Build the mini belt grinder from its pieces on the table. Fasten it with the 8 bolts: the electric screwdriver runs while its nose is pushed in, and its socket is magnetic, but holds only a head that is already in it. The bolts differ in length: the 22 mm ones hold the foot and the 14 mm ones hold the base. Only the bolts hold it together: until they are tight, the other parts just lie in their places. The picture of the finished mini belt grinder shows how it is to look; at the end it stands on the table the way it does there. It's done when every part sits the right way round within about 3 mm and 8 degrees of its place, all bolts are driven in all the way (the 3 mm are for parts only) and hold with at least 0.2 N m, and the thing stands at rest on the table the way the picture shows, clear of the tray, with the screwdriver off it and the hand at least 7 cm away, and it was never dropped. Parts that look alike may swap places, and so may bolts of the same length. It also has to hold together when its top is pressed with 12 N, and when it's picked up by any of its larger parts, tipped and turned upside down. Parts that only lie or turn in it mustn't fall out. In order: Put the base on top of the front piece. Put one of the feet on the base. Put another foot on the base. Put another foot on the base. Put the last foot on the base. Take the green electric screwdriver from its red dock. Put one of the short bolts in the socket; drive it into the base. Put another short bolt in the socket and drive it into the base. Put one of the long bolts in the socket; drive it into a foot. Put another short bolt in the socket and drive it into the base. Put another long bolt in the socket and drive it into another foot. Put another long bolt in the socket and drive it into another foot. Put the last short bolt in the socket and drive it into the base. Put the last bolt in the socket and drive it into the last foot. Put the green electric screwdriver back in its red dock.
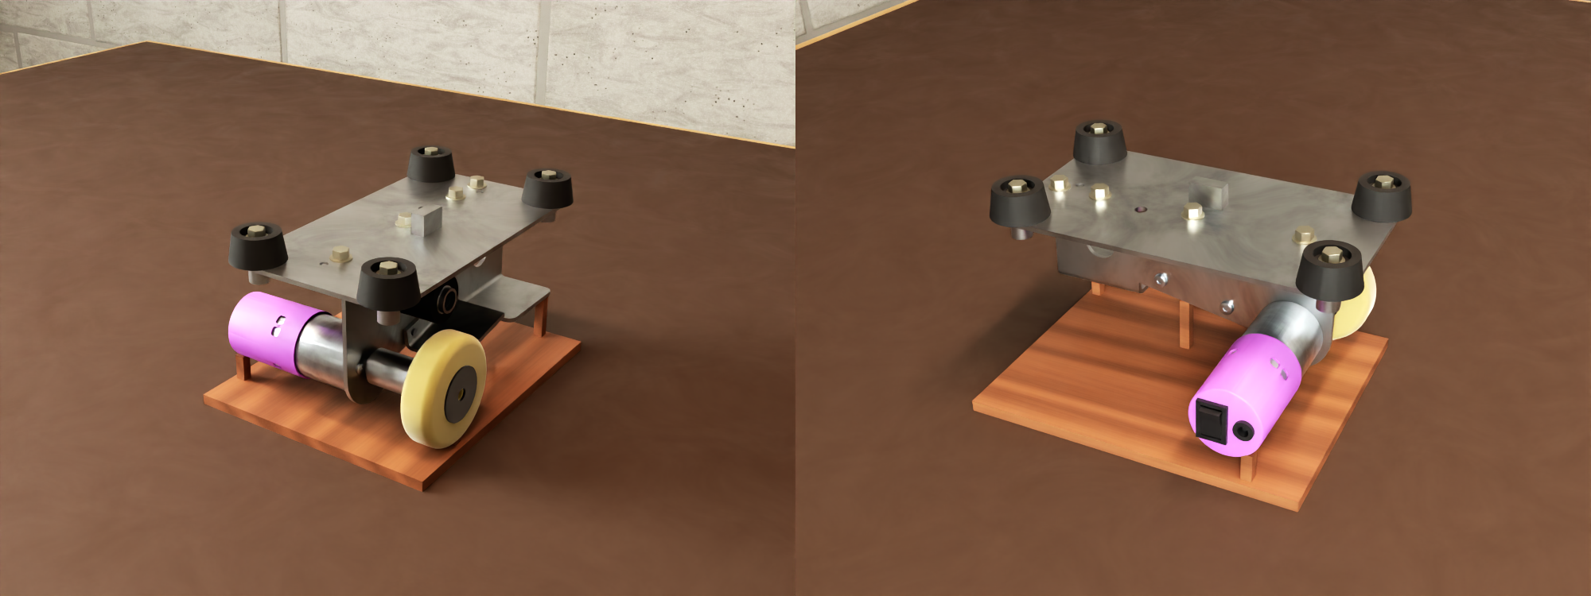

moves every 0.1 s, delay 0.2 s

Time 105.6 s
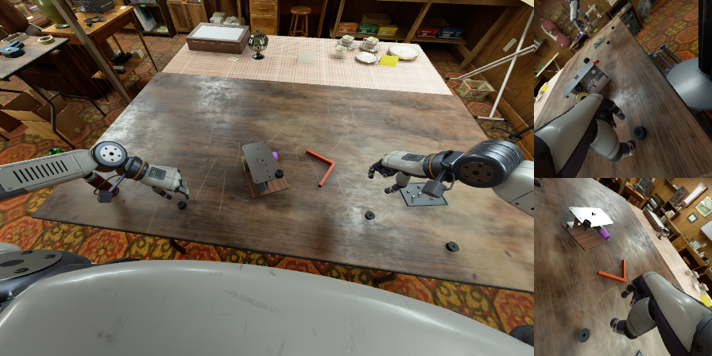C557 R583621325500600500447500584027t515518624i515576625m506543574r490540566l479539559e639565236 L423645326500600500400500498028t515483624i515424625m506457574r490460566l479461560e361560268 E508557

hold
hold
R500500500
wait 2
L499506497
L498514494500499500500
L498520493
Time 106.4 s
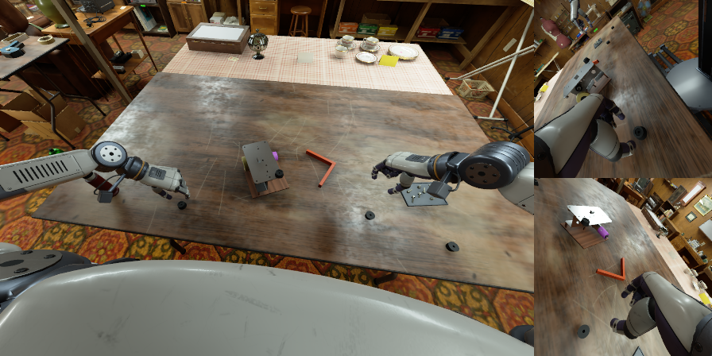C557 R585621324500600500447500585027t515518624i515576625m506543574r490540566l479539559e640563234 L423645326500600500400500498028t515483624i515424625m506457574r490460566l479461560e361560268 E508557

L499521495
L500518498
L500513499
L500507500
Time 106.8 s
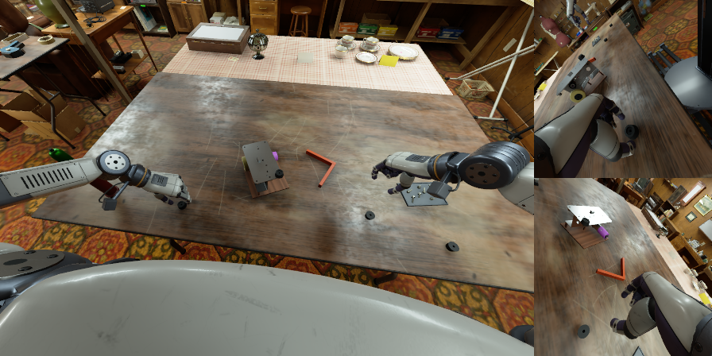C557 R585621324500600500447500585027t515518624i515576625m506543574r490540566l479539559e640563234 L423652324500600500400500497028t515483624i515424625m506457574r490460566l479461560e361561268 E508557

hold
hold
Lt500497500i500502500
Lt500496500
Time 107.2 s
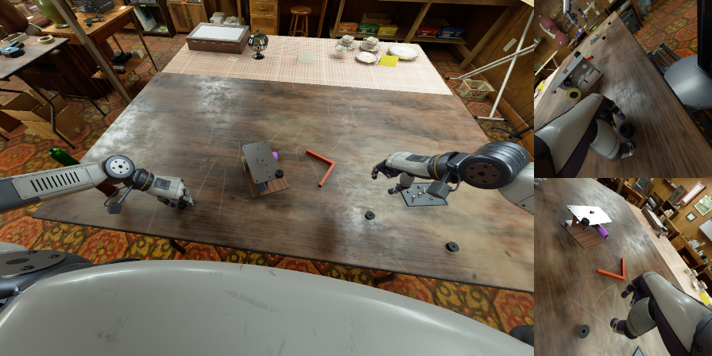C557 R585621324500600500447500585027t515518624i515576625m506543574r490540566l479539559e640563234 L423655324500600500400500497028t515483624i515424625m506457574r490460566l479461560e362563269 E508557

Lt500490499i500508499m500500497r500500498l500500498
Lt501485497i501514497r500500497l500500497
Lt501485497i501514497m500500497
Lt501489498i501511498m500500497r500500497l501500497
Lt500490498i501511498m500500497r500500497
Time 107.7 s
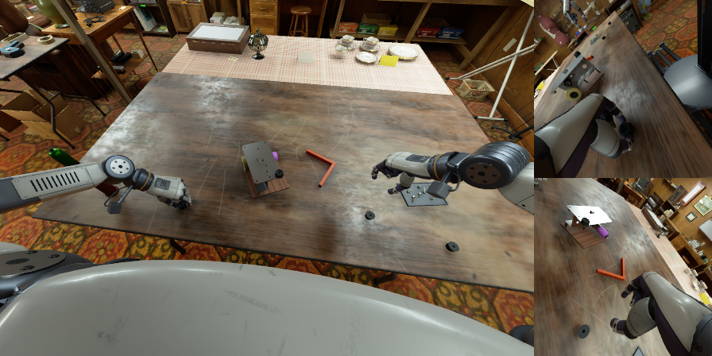C557 R585621324500600500447500585027t515518624i515576625m506543574r490540566l479539559e640563234 L423655324500600500400500497012t516472623i516433623m506457572r490460564l479461557e362563269 E508557

Lm500500497l501499498
Lt501487497i502513497m500500497r500500497l500500498
Lt501486497m500500497l500500498
Lm500500497r500499497l500500498
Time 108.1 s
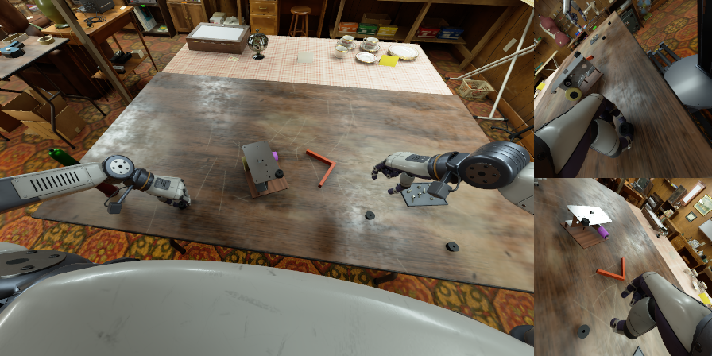C557 R585621324500600500447500585027t515518624i515576625m506543574r490540566l479539559e640563234 L423655324500600500400500497011t515471623i516435624m506457568r490460561l480460555e362563269 E508557

Lt501486496i501514496m500500497r500499497l500499498
hold
Lm500499498r500499498
Ll500499499
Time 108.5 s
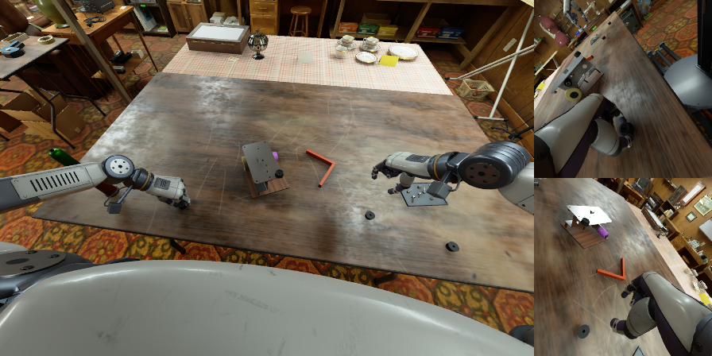C557 R585621324500600500447500585027t515518624i515576625m506543574r490540566l479539559e640563234 L423655324500600500400500497010t515471624i515434624m506457565r490459558l479460552e362563269 E508557

Lr499499499
Lm500499499r499499499l499499499
hold
L500500500
L500498500r500499500
L500495500
L500491499
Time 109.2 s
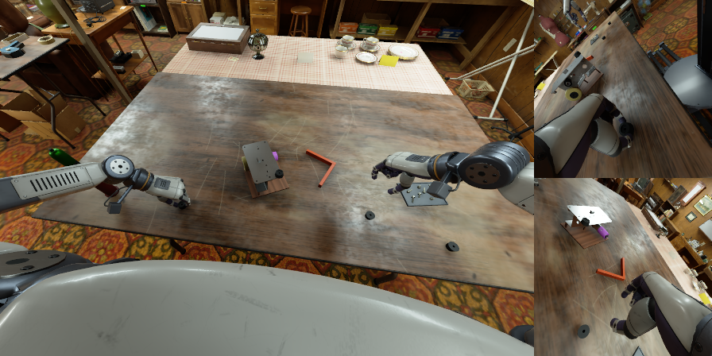C557 R585621324500600500447500585027t515518624i515576625m506543574r490540566l479539559e640563234 L423655324500600500400500497011t515471624i515435624m506455562r490458556l478458551e362563269 E508557

L501487500
L503482503
L506476506
L509470507
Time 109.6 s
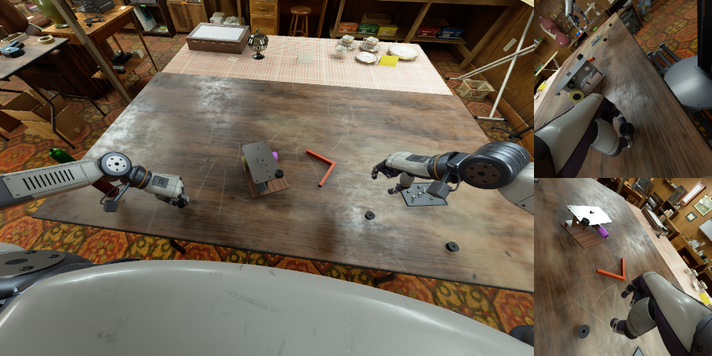C557 R585621324500600500447500585027t515518624i515576625m506543574r490540566l479539559e640563234 L423651324500600500400500497011t515471624i515435624m506455562r490457556l478458551e361561268 E508557

L510464509
L512459511
L514456513t500486496
L516458514
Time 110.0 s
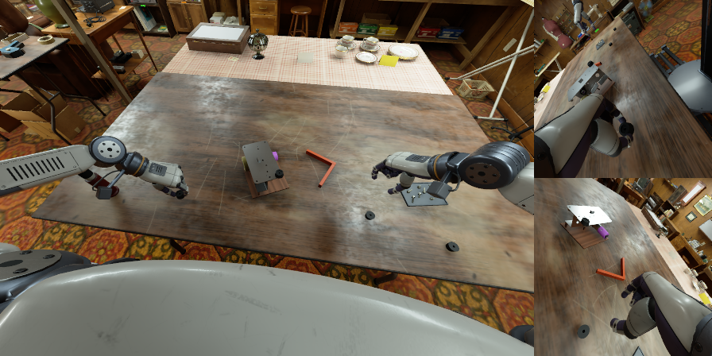C557 R585621324500600500447500585027t515518624i515576625m506543574r490540566l479539559e640563234 L427638327500600501400500497011t515471624i515435624m506455562r490457556l478458551e361559268 E508557

L521464518499498500500
L529477523499497500500t501486496e509517526
L535488528500496500500
L538495530500496500500
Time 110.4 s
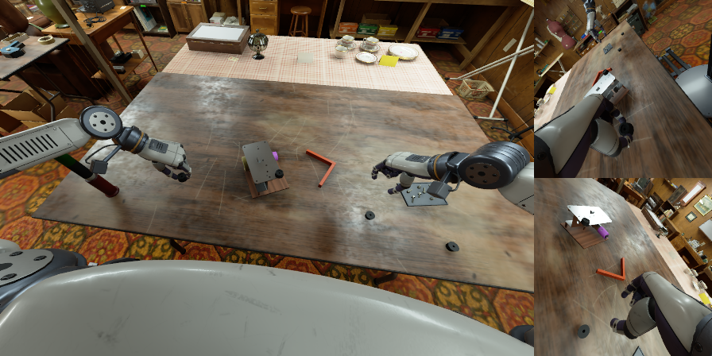C557 R585621324500600500447500585027t515518624i515576625m506543574r490540566l479539559e640563234 L434622334500600500400500495011t515470624i515434624m506455562r490457556l478458551e362560271 E508557

L537499530500495500500
R500500500 L537500531501495500500
L536501531501495500500e524517537
L537501531500495500500
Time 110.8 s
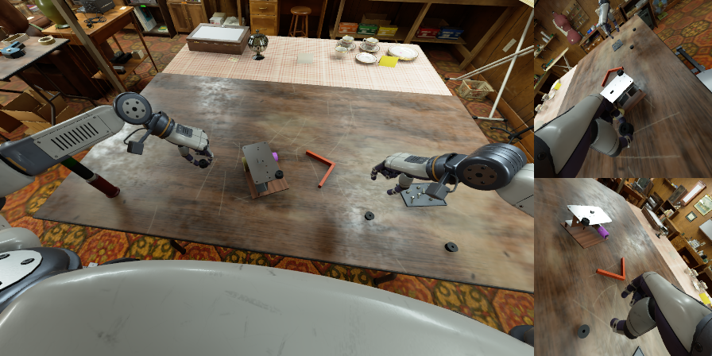C557 R585622324500600500447500585027t515518624i515576625m506543574r490540566l479539559e640564234 L449621346500600500401500489011t515470624i515434624m506455562r490457556l478458551e369571285 E508557

L537500532500495500500
L538500531501495500500
L538500530501495500500
L537500531501496500500
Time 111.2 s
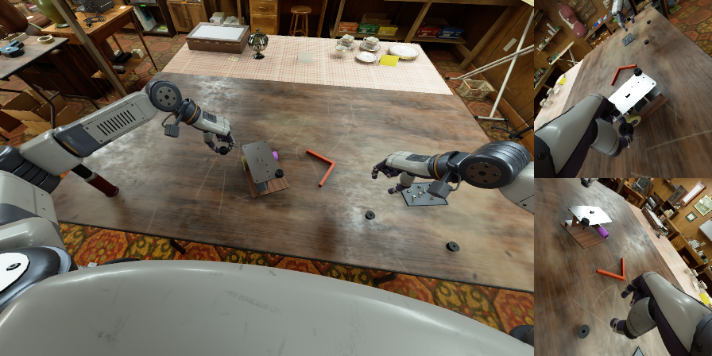C557 R585620324500600500447500585027t515518624i515576625m506543574r490540566l479539559e640563234 L465620359499600499402499482011t515470624i515435624m506455562r490457556l478458551e380577300 E508557

L535502531501496500500
L534503531501496500500
L531507528501496500500
L527510524501497499500
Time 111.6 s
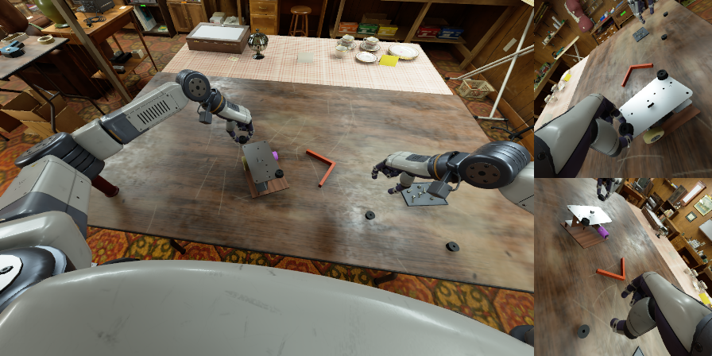C557 R585621324500600500447500585027t515518624i515576625m506543574r490540566l479539559e640563234 L480620371499600500403499476011t515470624i515435624m506455562r490457556l478458551e394580313 E508557

L523513520500498499500
L520513517500498500500t502486496
L517511514
L513508510501499500500
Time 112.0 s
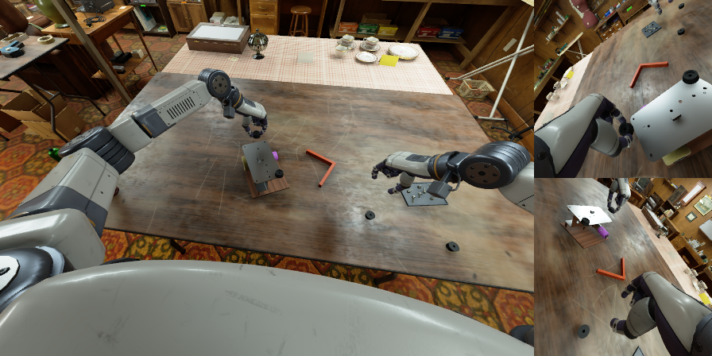C557 R585621324500600500447500585027t515518624i515576625m506543574r490540566l479539559e640563234 L491625381500600499404500472011t515470624i515435624m506455562r490457556l478458551e407583320 E508557

L508504507
L503502503e503497502
hold
hold
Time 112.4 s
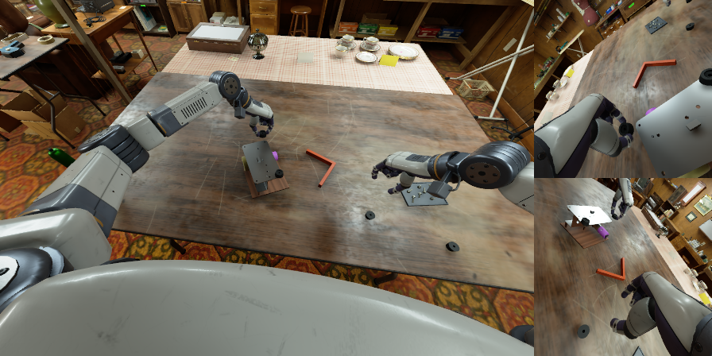C557 R585621324500600500447500585027t515518624i515576625m506543574r490540566l479539559e640563234 L495627385500600500404500471011t515470624i515435624m506455562r490457556l478458551e414584323 E508557

hold
Lt501486496
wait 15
L502500497
L503501492
L504502488
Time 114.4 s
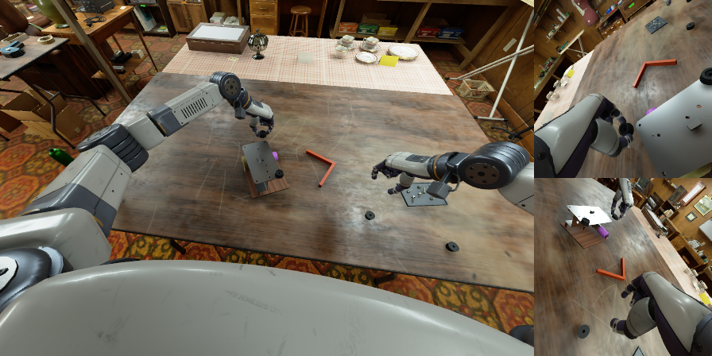C557 R585621324500600500447500585027t515518624i515576625m506543574r490540566l479539559e640563234 L495628385500600500404500471011t515470624i515435624m506455562r490457556l478458551e414583323 E508557

L504503488
L503503491
L502504494
L502504496
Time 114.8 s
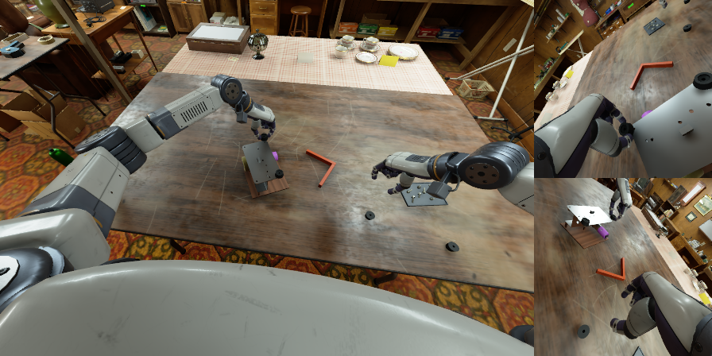C557 R585621324500600500447500585027t515518624i515576625m506543574r490540566l479539559e640563234 L497629381500600500404500471011t515470624i515435624m506455562r490457556l478458551e413584322 E508557

L501505498
hold
L500503500
hold
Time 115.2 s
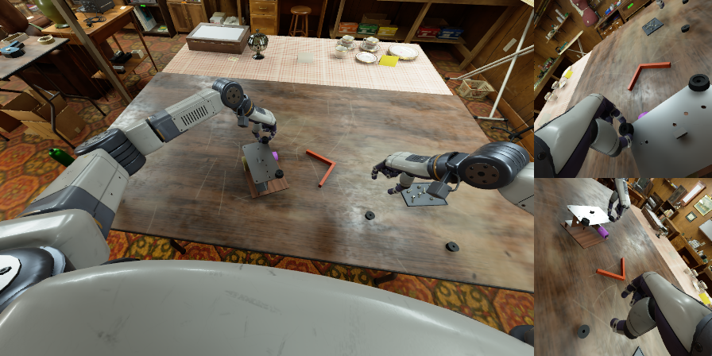C557 R585621324500600500447500585027t515518624i515576625m506543574r490540566l479539559e640563234 L498630379500600500404500471011t515470624i515435624m506455562r490457556l478458551e412585321 E508557

L501502500t501488497i502512497
Lt500495499i501505499
Lt500502500i500499500m500500501
Lt499509501i499492501r500501501l500500501
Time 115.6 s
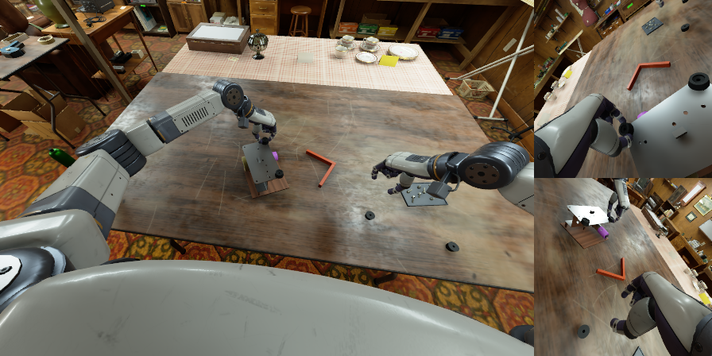C557 R585621324500600500447500585027t515518624i515576625m506543574r490540566l479539559e640563234 L498631379500600500404500471011t515471624i515434624m506455562r490457556l478458551e412586321 E508557

Lt500509501m500501503r500501502l501501502
Lm500501505r500501505l500501504
Li500498500m500501505r500501505l501501504
Lm500501504l500501503
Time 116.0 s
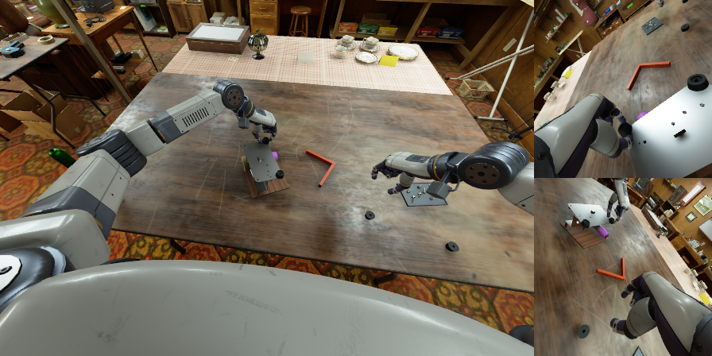C557 R585621324500600500447500585027t515518624i515576625m506543574r490540566l478539559e640563234 L498631379500600500404500471017t515474624i515431625m506455564r490458557l478458551e413586321 E508557

Lt500503500i500497500m500500502r500501502
L500498500t500503500m500500502r500501502l500501503
L500496500t500503500m500500504r500501503
L500496500i500499500m500500504r500501503l501501503
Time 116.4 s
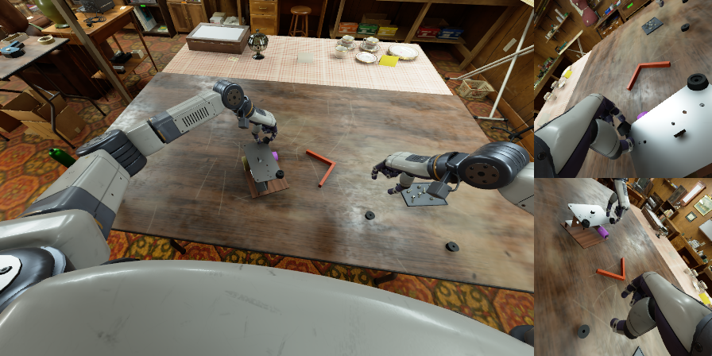C557 R585621324500600500447500585027t515518624i515576625m506543574r490540566l478539559e640563234 L498631379500600500404500471020t515477624i515429625m507457569r490459562l478460555e413586321 E508557

hold
Lm500500502r500500502
Ll500500501
hold
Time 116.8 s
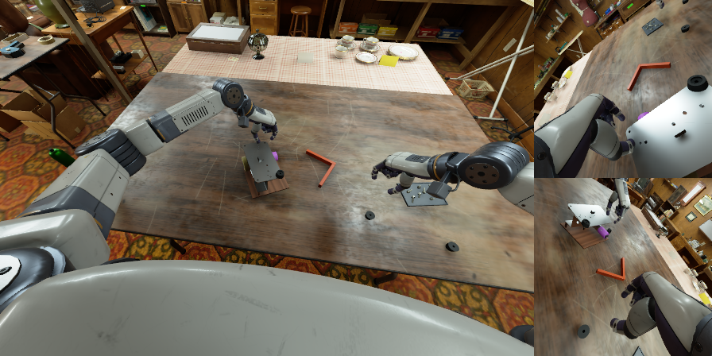C557 R585621324500600500447500585027t515518624i515576625m506543574r490540566l478539559e640563234 L498630379500600500404500471024t515480624i515426625m507456573r490460565l479461559e412585322 E508557

hold
hold
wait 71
L500496500
L500487500
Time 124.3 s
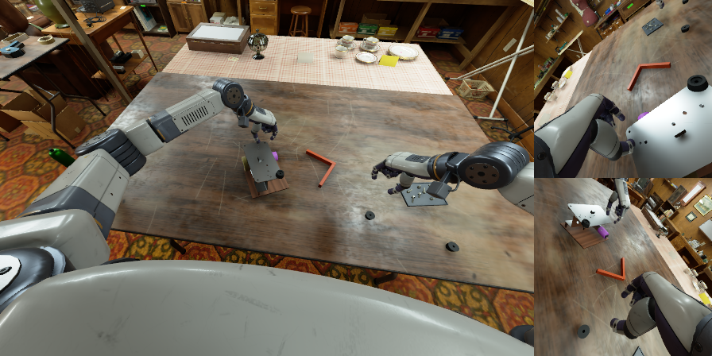C557 R585621324500600500447500585027t515518624i515576625m506543574r490540566l478539559e640563234 L498630379500600500404500471024t515480624i515426625m507457574r490460566l479461560e412585322 E508557

L499481495
L496482485
L493487475500499500500
L490492470
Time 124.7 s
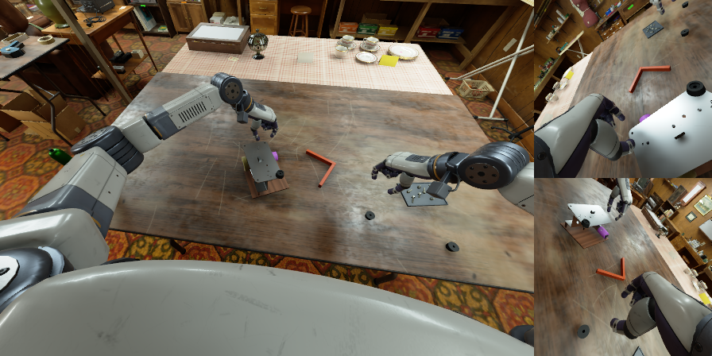C557 R585621324500600500447500585027t515518624i515576625m506543574r490540566l478539559e640563234 L498625377500600500404500471024t515480624i515426625m507457574r490460566l479461560e412584322 E508557

L490496469500499499500
L491499471
L493500475e482497490
L494499481
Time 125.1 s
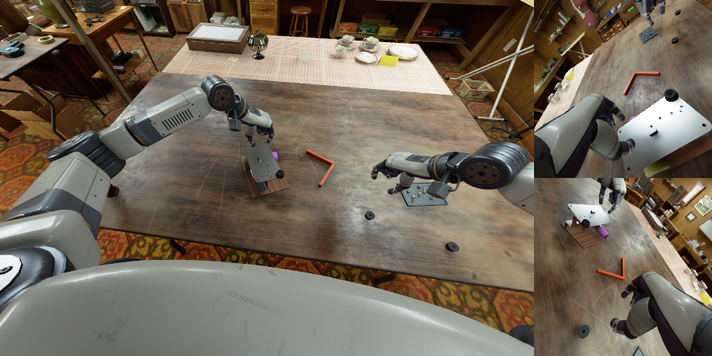C557 R585621324500600500447500585027t515518624i515576625m506543574r490540566l478539559e640563234 L494622366500600501405501470024t515480624i515426625m507457574r490460566l479461560e403583317 E508557

L496499487499499500500
L498500494
L499500498
hold
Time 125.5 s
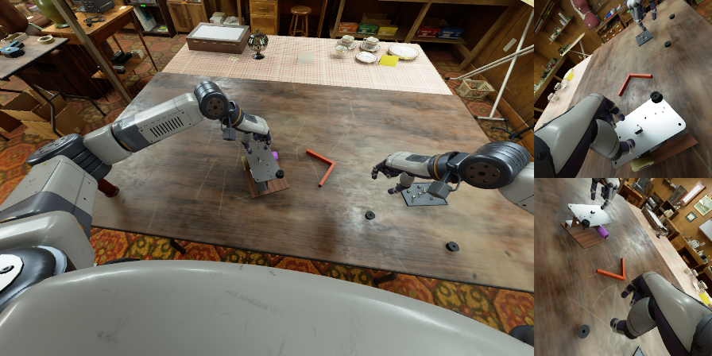C557 R585621324500600500447500585027t515518624i515576625m506543574r490540566l478539559e640563234 L492621358501600500405501469024t515480624i515426625m507457574r490460566l479461560e397582314 E508557

L500500500
hold
Lt500502501i500497501
Lt500509502i500489502
Lt500520501i500479501
Lt500526499i500476499
Lt501523497i501479497
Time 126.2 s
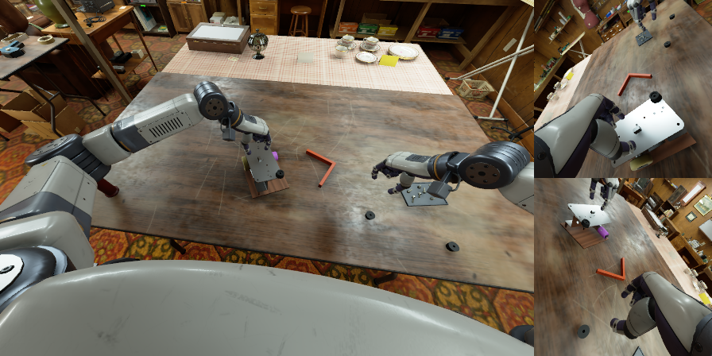C557 R585621324500600500447500585027t515518624i515576625m506543574r490540566l478539559e640563234 L491621358501600500405500469033t515485626i515419627m507457574r490460566l479461560e396582314 E508557

hold
Lt500506498
hold
hold
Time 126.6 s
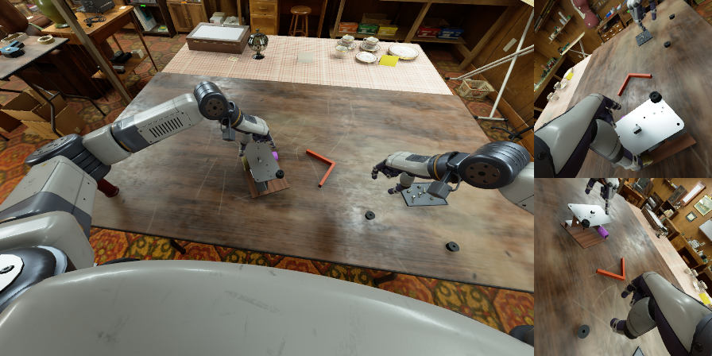C557 R585621324500600500447500585027t515518624i515576625m506543574r490540566l478539559e640563234 L491621358501600500405500469070t515511623i515395624m507457574r490460566l479461560e396582314 E508557

L500502500t500485502i500509502
L501507499t500483499i499511501
L502511497t500484497i499513501
L502513496t500489490i500511494
L501512497t501489484i500512487
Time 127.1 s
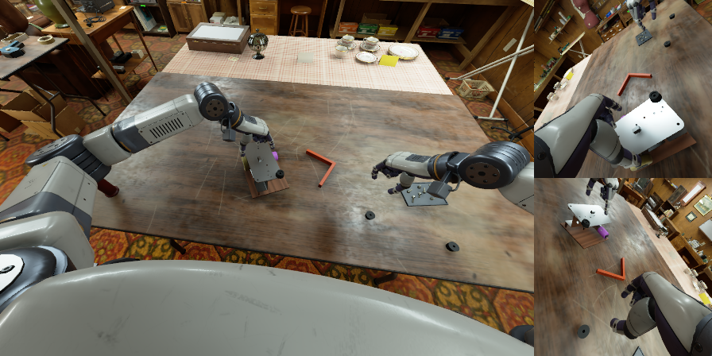C557 R585621324500600500447500585027t515518624i515576625m506543574r490540566l478539559e640563234 L492623358501600500405501469056t515501624i515402626m507457574r490460566l479461560e397583314 E508557

L501511497t501490486i501512483
L501509498t501488491i501510487
Lt501489497i502510494
L500501500t501489499i501510499
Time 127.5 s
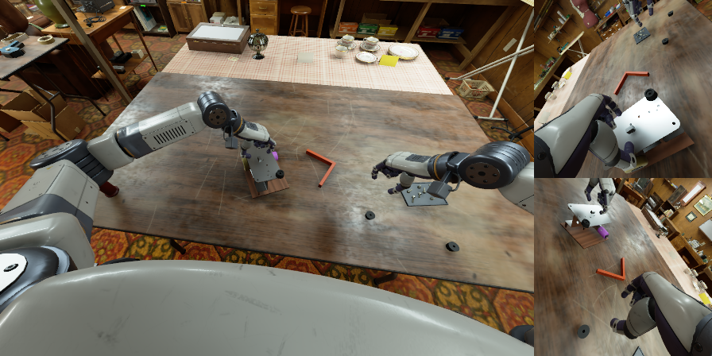C557 R585621324500600500447500585027t515518624i515576625m506543574r490540566l478539559e640563234 L492627357501600500405500469033t516485609i515419613m507457574r490460566l479461560e397585313 E508557

Lt500497500i500501500
Lt500497498i501506498m500500498r500500498l500500499
Lt501489496i503513494m500500497r500500497l500500497
Lt502481492i504521490m500500497
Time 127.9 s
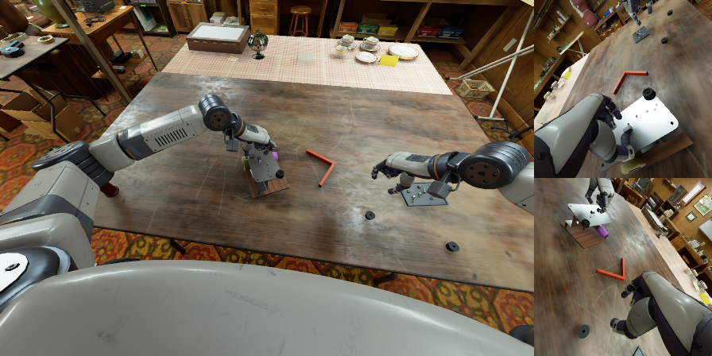C557 R585621324500600500447500585027t515518624i515576625m506543574r490540566l478539559e640563234 L492629356501600500405500469016t517474606i517430608m507457574r490460566l479461560e397585312 E508557

Lt502481493i503517492m500500497r500500497l501500497
Li501510497m500500497r500500497l501499497
Lt499512505i498489506m500500499r500500499l500500499
Li498489507m500501504r500500502l499500503
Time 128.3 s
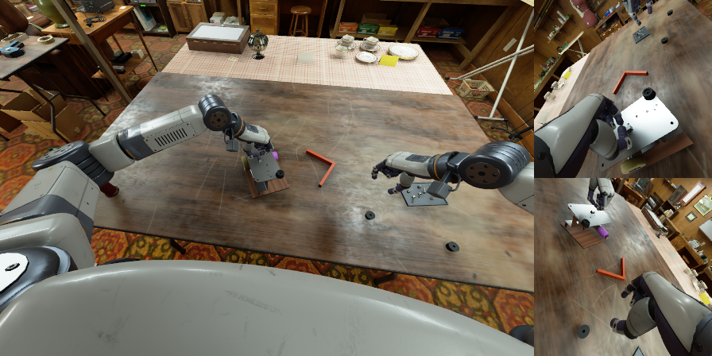C557 R585621324500600500447500585027t515518624i515576625m506543574r490540566l478539559e640563234 L492629356501600500405500469000t518459601i520446600m507457571r490460563l479461557e397585312 E508557

Lt499513505i498489506m500501504r500501503l499499504
Lr500500502l500499503
Lm500499502r500500503l500500502
Lr500500502
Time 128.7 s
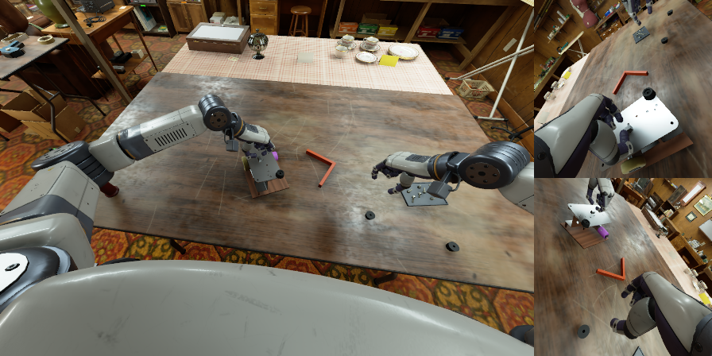C557 R585621324500600500447500585027t515518624i515576625m506543574r490540566l478539559e640563234 L492629356501600500405500469008t517470605i518436607m507457572r490460564l479461558e397585312 E508557

hold
hold
hold
Lr500499500
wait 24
L500500500500500501500t500499500
L502503501499500505500t500497499i500503499m500500499r500500499l501500499
L504506502497499510500t501495498i501505498m500500497r500500497l501500497
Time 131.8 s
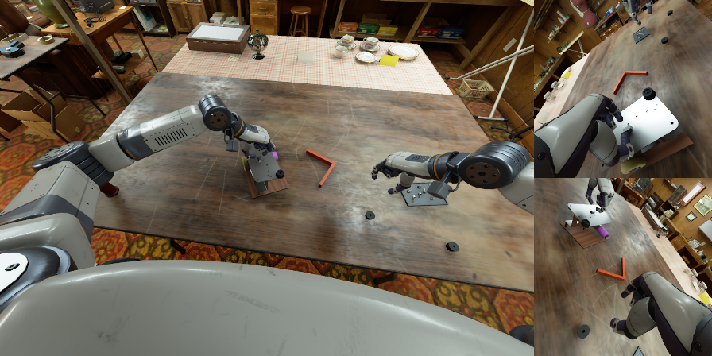C557 R585621324500600500447500585027t515518624i515576625m506543574r490540566l478539559e640563234 L492629356500600500405500469011t517472607i518435608m507457574r490459566l478461560e397585312 E508557

L505508502496499510500t501494498i501506498
L502508501497499507500t500501501i500499501m500500501r500500501l500500501
L500507500499500504500l500500502
L499506499
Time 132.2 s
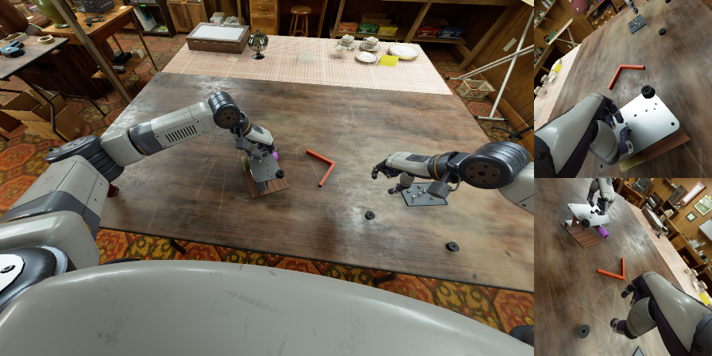C557 R585621324500600500447500585027t515518624i515576625m506543574r490540566l478539559e640563234 L493631357489599496406488468004t518467605i518440606m507457572r490460563l479461557e401585316 E508557

L499505499r500500501
L499505500
L499504500
L499503500
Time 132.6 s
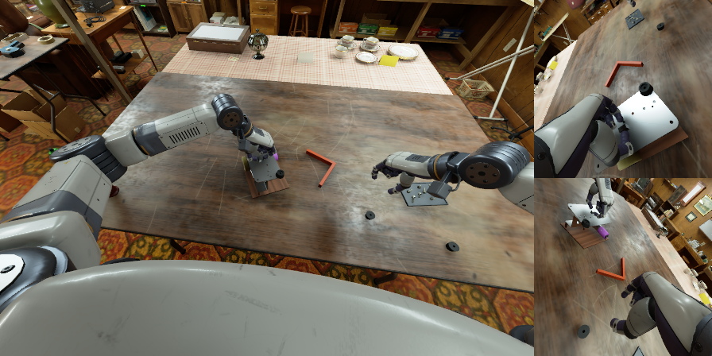C557 R585621324500600500447500585027t515518624i515576625m506543574r490540566l478539559e640563234 L493633357487599496406486468009t518470607i518436608m507457574r490460566l479461559e403585317 E508557

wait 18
Lt500498499i500502499
Lt501494497i501506497m500500498r500500498l500500499
Lt501489495i502510495m500500497r500500497l500500497
Lt501486494i502512494m500500497
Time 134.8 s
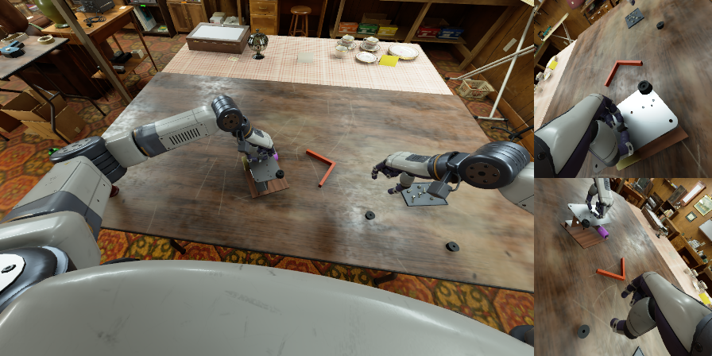C557 R585621324500600500447500585027t515518624i515576625m506543574r490540566l478539559e640563234 L493634357487599496406486468009t518470607i518436608m507457574r490460566l479461559e403586316 E508557

Lt501490496i502508496m500500497r500500497
Lt500495498i500504499m500500497r500500497l501499498
Lt500492496i501508497m500500497l501499498
Lt501485491i502514492m500500497r500500497l500499498
